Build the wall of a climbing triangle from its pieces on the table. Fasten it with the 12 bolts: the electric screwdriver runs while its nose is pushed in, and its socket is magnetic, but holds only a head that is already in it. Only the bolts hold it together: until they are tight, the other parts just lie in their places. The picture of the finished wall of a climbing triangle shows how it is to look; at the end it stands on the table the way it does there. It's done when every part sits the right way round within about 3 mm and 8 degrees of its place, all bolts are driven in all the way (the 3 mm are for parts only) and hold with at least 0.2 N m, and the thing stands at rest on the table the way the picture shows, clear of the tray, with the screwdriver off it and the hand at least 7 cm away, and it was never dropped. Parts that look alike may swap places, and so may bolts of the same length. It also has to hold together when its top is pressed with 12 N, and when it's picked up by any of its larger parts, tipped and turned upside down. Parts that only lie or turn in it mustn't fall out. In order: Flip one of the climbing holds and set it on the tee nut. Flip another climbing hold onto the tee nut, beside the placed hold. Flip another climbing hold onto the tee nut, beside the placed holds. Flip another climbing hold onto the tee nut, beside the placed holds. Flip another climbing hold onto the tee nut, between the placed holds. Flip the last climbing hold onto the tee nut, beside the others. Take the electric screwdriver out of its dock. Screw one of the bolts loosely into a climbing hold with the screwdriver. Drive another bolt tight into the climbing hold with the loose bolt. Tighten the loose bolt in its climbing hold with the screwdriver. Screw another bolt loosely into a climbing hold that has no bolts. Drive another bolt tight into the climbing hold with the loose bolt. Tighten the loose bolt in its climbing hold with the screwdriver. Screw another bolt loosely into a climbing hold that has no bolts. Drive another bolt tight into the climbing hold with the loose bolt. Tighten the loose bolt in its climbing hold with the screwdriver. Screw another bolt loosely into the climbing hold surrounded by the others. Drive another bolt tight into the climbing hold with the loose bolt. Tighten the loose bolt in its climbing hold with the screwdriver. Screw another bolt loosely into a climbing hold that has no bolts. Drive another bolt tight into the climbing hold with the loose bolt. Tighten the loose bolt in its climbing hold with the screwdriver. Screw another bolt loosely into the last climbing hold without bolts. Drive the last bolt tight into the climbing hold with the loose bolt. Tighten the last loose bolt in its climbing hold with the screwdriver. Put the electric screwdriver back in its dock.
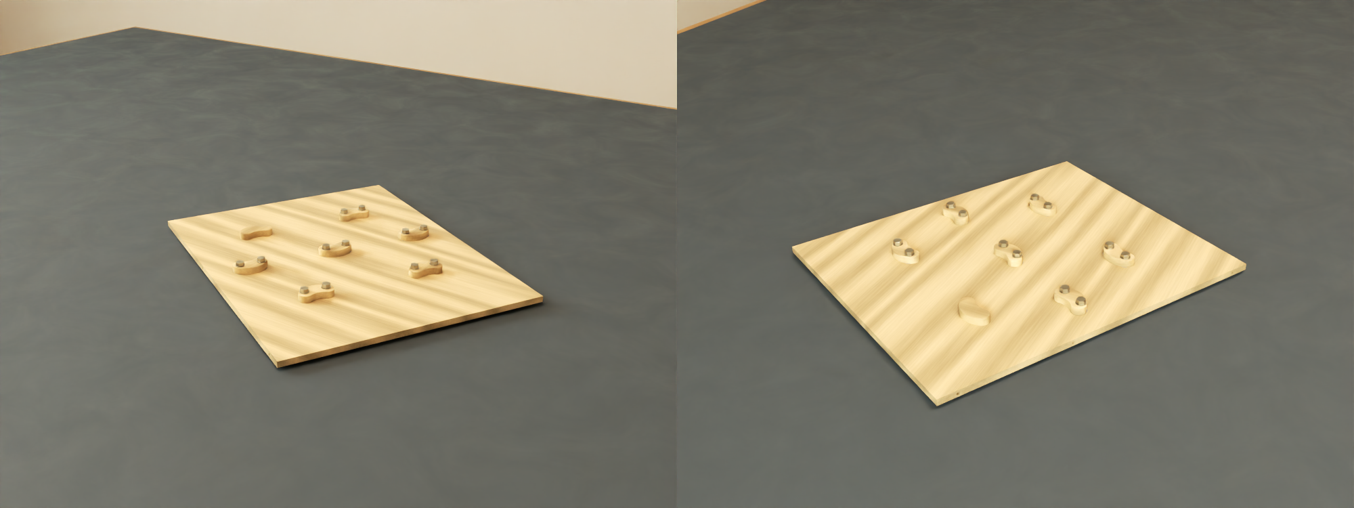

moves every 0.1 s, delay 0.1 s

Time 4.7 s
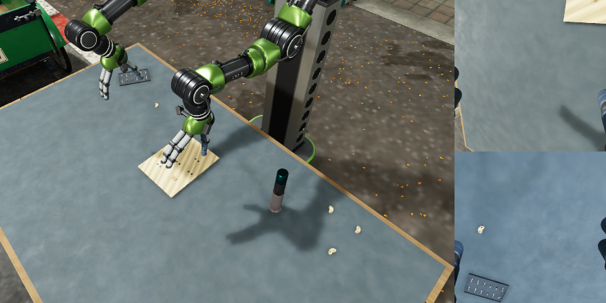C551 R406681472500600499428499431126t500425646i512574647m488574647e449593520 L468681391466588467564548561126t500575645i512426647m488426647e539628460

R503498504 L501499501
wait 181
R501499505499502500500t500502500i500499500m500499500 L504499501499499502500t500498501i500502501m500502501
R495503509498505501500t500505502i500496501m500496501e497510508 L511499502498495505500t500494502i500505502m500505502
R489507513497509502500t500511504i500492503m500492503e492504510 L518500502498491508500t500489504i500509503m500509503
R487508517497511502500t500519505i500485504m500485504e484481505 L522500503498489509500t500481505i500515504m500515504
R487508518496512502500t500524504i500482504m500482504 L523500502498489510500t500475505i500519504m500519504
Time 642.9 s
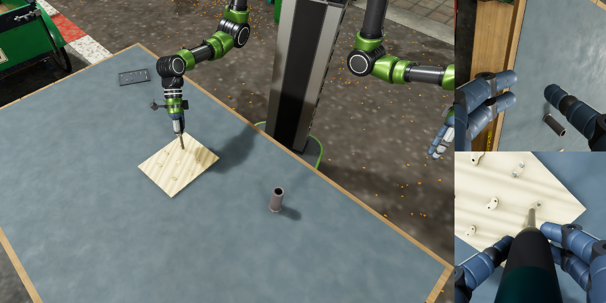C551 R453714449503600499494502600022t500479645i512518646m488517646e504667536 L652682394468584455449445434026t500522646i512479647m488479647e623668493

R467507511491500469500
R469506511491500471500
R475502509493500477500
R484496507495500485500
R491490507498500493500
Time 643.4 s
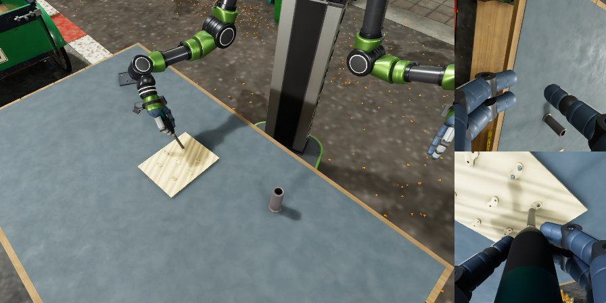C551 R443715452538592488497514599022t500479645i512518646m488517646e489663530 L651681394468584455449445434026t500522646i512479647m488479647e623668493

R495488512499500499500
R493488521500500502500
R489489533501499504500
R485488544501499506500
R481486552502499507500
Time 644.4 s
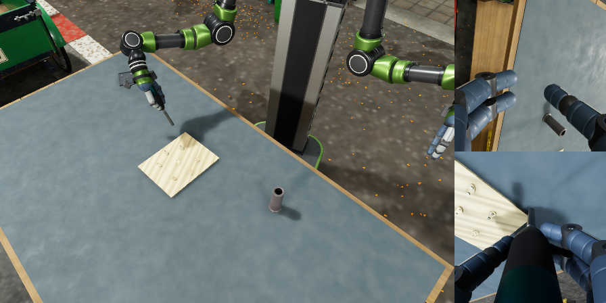C551 R432707480533594489494514599022t500479645i512518646m488517646e491665539 L651681394468584455449445434026t500522646i512479647m488479647e623668493

R479491564503498507500
R478493564503499507500
R478494564503499508500
R478496564502499508500
R478498563502498508500
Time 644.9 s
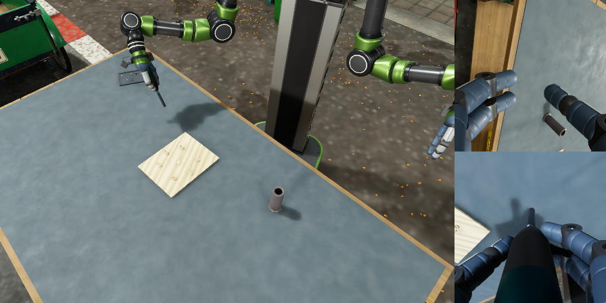C551 R423704504523597492491510599022t500479645i512518646m488517646e492666545 L651681394468584455449445434026t500522646i512479647m488479647e623668493

R478500563502498508500
R478502563502498508500
R479503562502498508500
R479505562503499508500
R479506562503499508500
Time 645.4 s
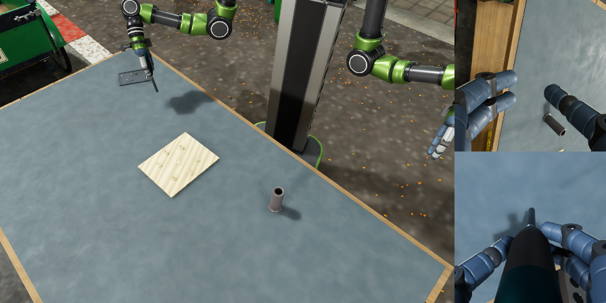C551 R415705528513599494488507599022t500479645i512518646m488517646e491666550 L651681394468584455449445434026t500522646i512479647m488479647e623668493

R480508562503499508500
R481508561502498508500
R481509559502498507500
R482508554502499507500m500482493
R486507544502499505500
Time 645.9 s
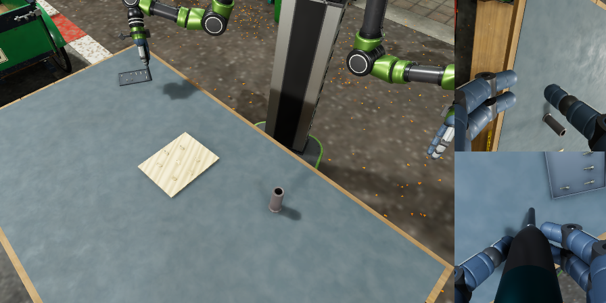C551 R407708552503600497486503599022t500479645i512518646m488517646e487664556 L651681394468584455449445434026t500522646i512479647m488479647e623668493

R490504532501499504500
R495502519
R498500509501500502500
hold
Rt500521492
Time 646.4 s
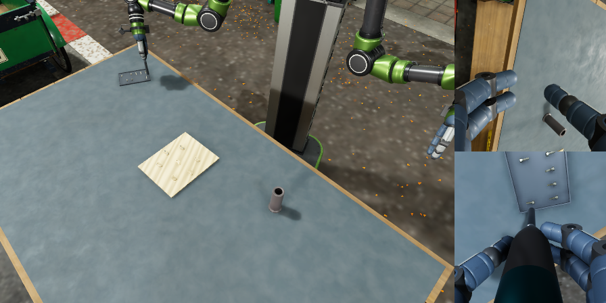C551 R403711564498600499485501599022t500479645i512518646m488517646e484663560 L651681394469584455449445434026t500522646i512479647m488479647e623668493

R501498501500500500500
hold
hold
hold
hold
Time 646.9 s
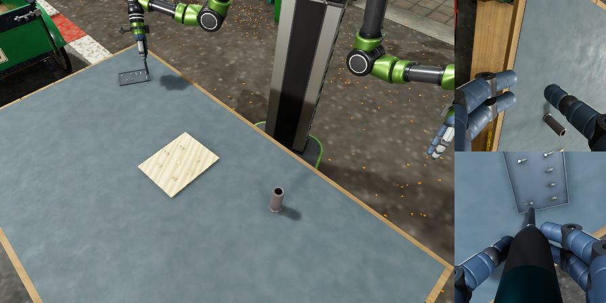C551 R403711564497600499485501599022t500478645i512518646m488517646e484663560 L651681394469584455449445434026t500522646i512479647m488479647e623668493

R501498500
hold
hold
hold
hold
hold
hold
hold
hold
hold
hold
hold
hold
hold
hold
hold
hold
hold
hold
hold
hold
Ri500480491
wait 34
R498501501
R494505501500500499500
R492507501
R492509500500501499500
R494507498500508499500
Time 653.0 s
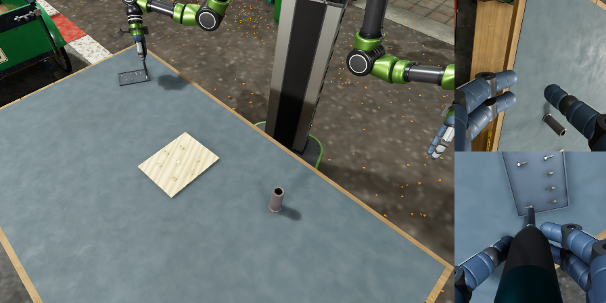C551 R401712564498600499485501599022t500478645i512518646m488517646e482662560 L651681394469584455449445434026t500522646i512479647m488479647e623668493

R496505496500519500500
R496502493500533500500
R496500491500544500500
R496499489500552500500
R495500489500555501500
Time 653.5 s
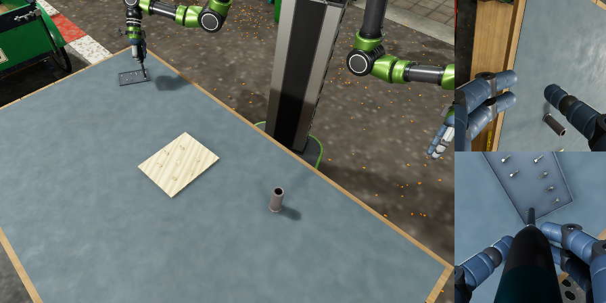C551 R398714562499600500520500598022t500478645i512518646m488517646e485663559 L651681394469584455449445434026t500522646i512479647m488479647e623668493

R494500488500555501500
R493500489499553502500
R491500490499542502500
R489500492499528502500
R487500494
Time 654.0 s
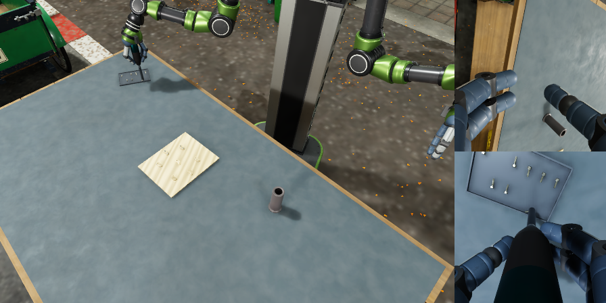C551 R396714558499600500577500564022t500479645i512518646m488517646e494666555 L651682394468584455449445434026t500522646i512479647m488479647e623668493

R485500495500506501500
R485500496
R485500496
R486500496
R486500496
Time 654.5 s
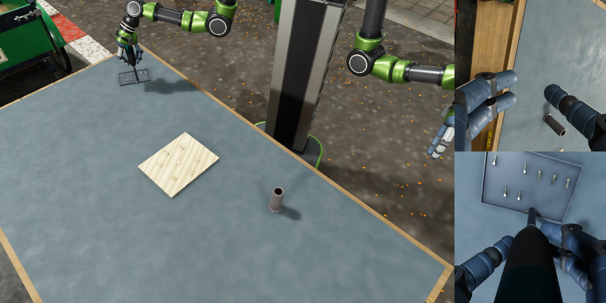C551 R390714556498600501582501558022t500479645i512518646m488517646e491666554 L651682394468584455449445434026t500522646i512479647m488479647e623668493

R486500496
R486500497
R486499497
R485499496
R485499496
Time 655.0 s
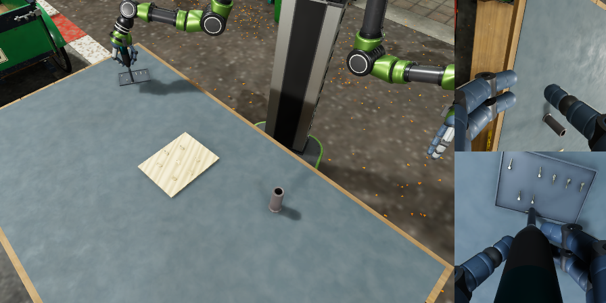C551 R384714555499600501582501558022t500479645i512518646m488517646e486664554 L651681394468584455449445434026t500522646i512479647m488479647e623668493

R485499496
R486499496
R486499497
R486499497
R486499497
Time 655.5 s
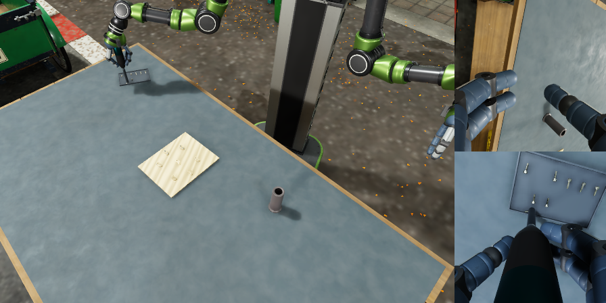C551 R378714553499600501582501558022t500479645i512518646m488517646e480662554 L651681394468584455449445434026t500522646i512479647m488479647e623668493

R487499496
R489499496
R492497497
R495496498
R497493499
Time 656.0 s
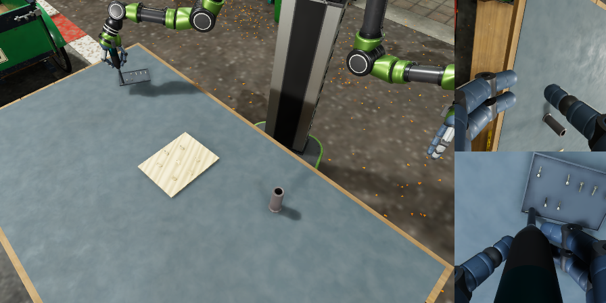C551 R374714552498600501582501558022t500479645i512518646m488517646e476660554 L651681394469584455449445434026t500522646i512479647m488479647e623668493

R499491499
R503491499501496502500
R507492497503491505500
R513495495507483510500
R519496493510474515500
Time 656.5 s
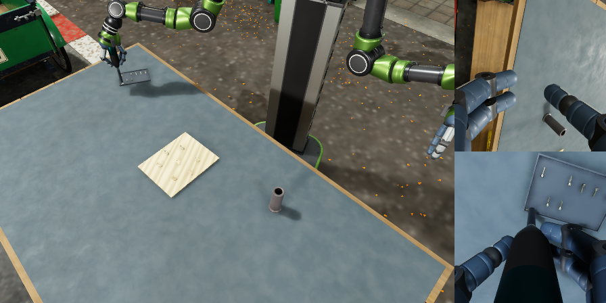C551 R374712551496600502579502562022t500479645i512518646m488517646e476660554 L651681394469584455449445434026t500522646i512479647m488479647e623668493

R524498493514467519500
R529499494516461521500
R531502498517459523500
R531504501517458523500
R530507506517458523500
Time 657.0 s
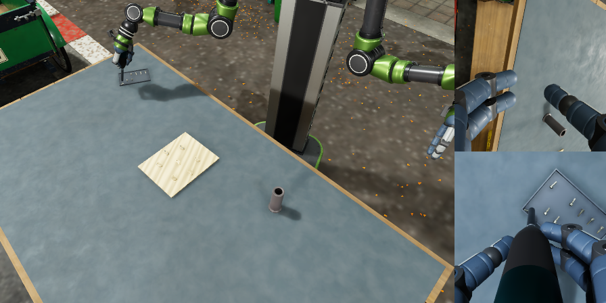C551 R383712549467593513542502591022t500479645i512518646m488517646e492666552 L651681394469584455449445434026t500522646i512479647m488479647e623668493

R528509508517458523500
R526511511516459522500
R524513513516460522500
R522514515515461521500
R519515517515462521500
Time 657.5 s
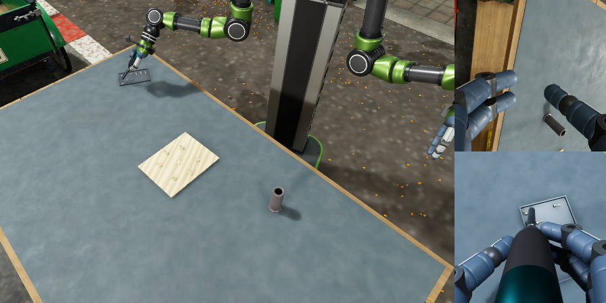C551 R392716552435576505490485598022t500479645i512518646m488517646e510669552 L651681394468584455449445434026t500522646i512479647m488479647e623668493

R516516519515462521500
R513517522515462521500
R509517524516462521500
R506517526516462521500
R504518526516463520500
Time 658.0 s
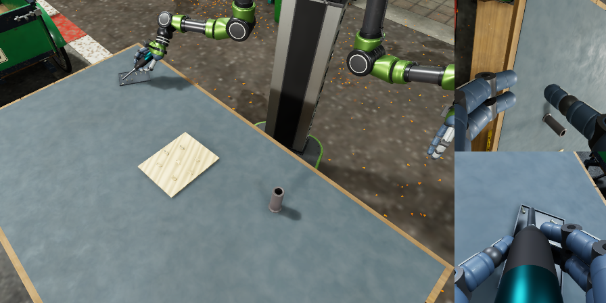C551 R397723559419556482453457577021t500479645i512518646m488517646e513669552 L651681394468584455449445434026t500522646i512479647m488479647e623668493

R502517525515464519500
R500514522513469516500
R499510518510475513500
R499506513507483509500
hold
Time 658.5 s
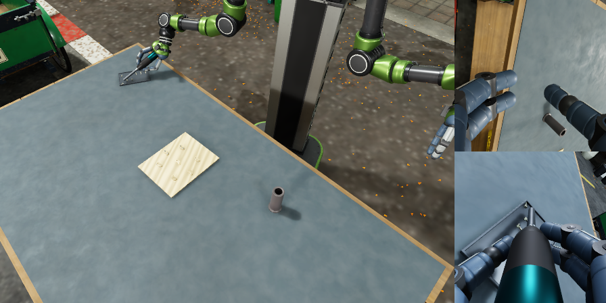C551 R398729567421543456439434544021t500479645i512517646m488517646e503668558 L651681394468584455449445434026t500522646i512479647m488479647e623668493

hold
hold
hold
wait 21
R501499499
R501500498
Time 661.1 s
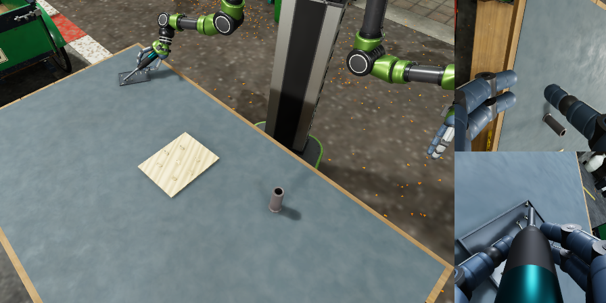C551 R397729568422542453439431538021t500479645i512517646m488517646e500667560 L651681394468584455449445434026t500522646i512479647m488479647e623668493

R501501495
R500503493
R500503492
R499503494
R498503497
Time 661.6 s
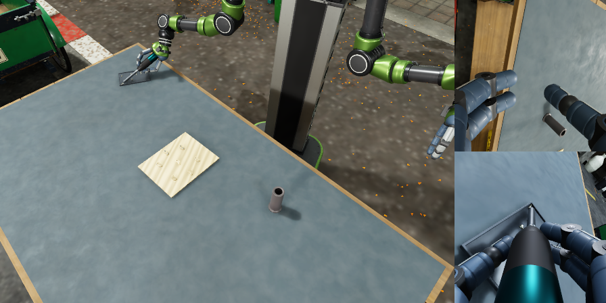C551 R397730566422542453439431539021t500479645i512517646m488517646e501667559 L651681394468584455449445434026t500522646i512479647m488479647e623668493

R497502498
R497501499
R497500498
R498499498
R499499497
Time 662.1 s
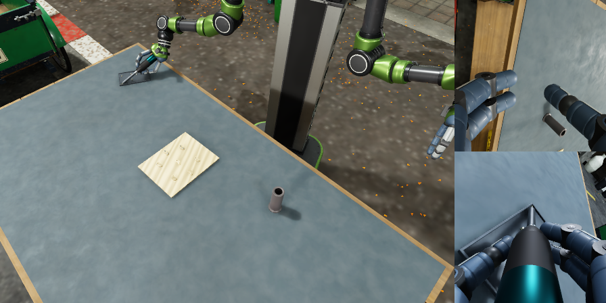C551 R396731565422542453439431539021t500479645i512517646m488517646e500667559 L651681394468584455449445434026t500522646i512479647m488479647e623668493

hold
R500499498
R500499498497502497500
R500500498489506493500
R500500498479512487500
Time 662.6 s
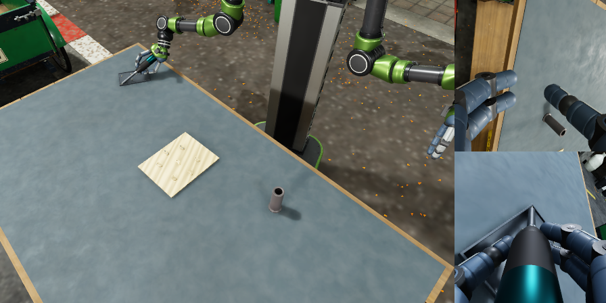C551 R396731565422542454439432540021t500479645i512517646m488517646e500667559 L651681394468584455449445434026t500522646i512479647m488479647e623668493

R500500498469516481500
R499499499463520478500m500482492
R499499499460521476500
R499499499458522475500
R499499499458522474500
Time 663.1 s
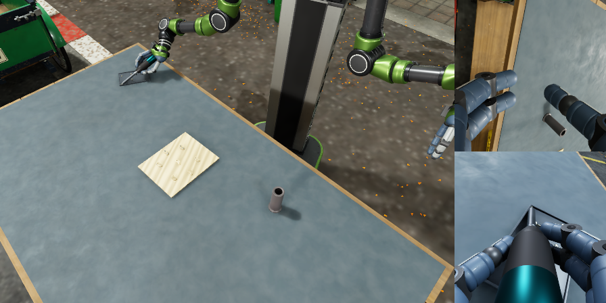C551 R396731564422542454441472575021t500479645i512517646m488516646e496666563 L651681394468584455449445434026t500522646i512479647m488479647e623668493

R499499499458522474500
R499499500458522474500
R500500500458522475500
R500500500458522475500
R501500500461521477500
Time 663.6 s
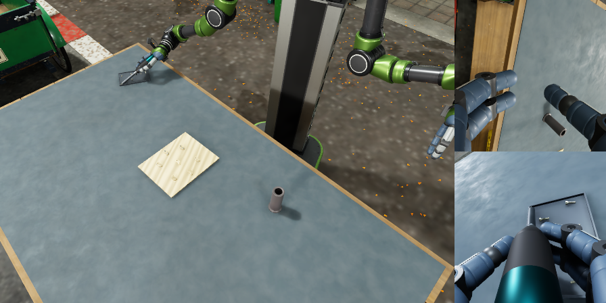C551 R396731564422542454467535588021t500479645i512517646m488516646e492665567 L651681394468584455449445434026t500522646i512479647m488479647e623668493

R501500501468517481500
R502500501480511487500
R502499502494503496500
R502499502509495505500
R502499502523487514500
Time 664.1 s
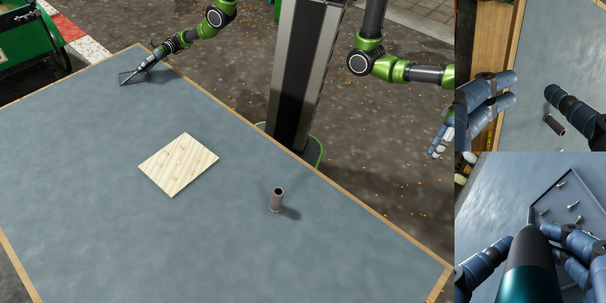C551 R396731564421541454491566575021t500479645i512517646m488516646e493665567 L651681394469584455449445434026t500522646i512479647m488479647e623668493

R501499501532483518500
R500499500534482520500
R500499500533482519500
R499499499531483518500
R499499500532482518500
